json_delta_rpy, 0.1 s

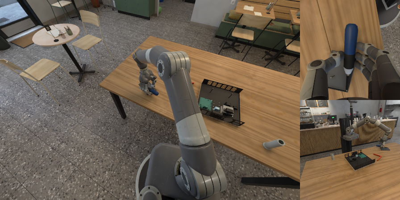R 591 291 58, -18 -29 -94, -84 54 0, 26, tips 0 -27 175, 30 23 178, 0 23 178, -30 22 177. Base. Head 12 56. Camera 9 171 787, 55 12 -83, 21 -98 0

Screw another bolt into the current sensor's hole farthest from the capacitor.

{"arm": {"position": {"x": 0.1, "y": 0.6, "z": -0.1}, "grip": 0.07}}
